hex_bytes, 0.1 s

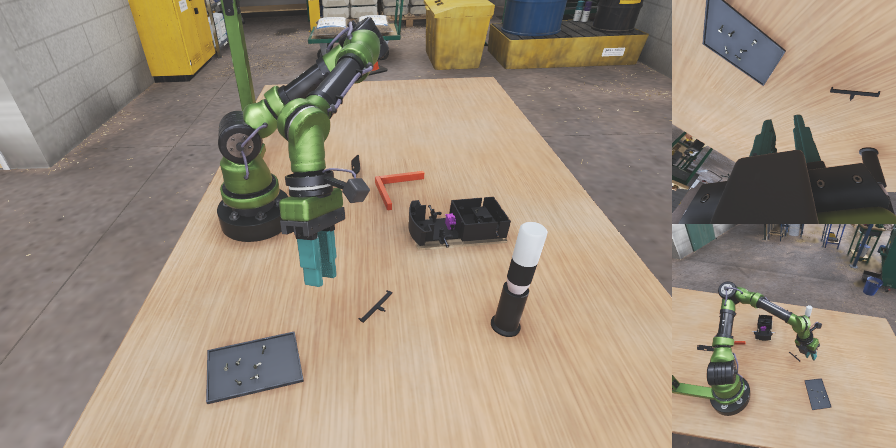R -46 432 455, 5 92 -39, 52 31 80, 26. Camera 579, -3 60 80, 100 5 0

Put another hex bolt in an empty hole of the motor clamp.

86F78985A82F7FF9ABB8E
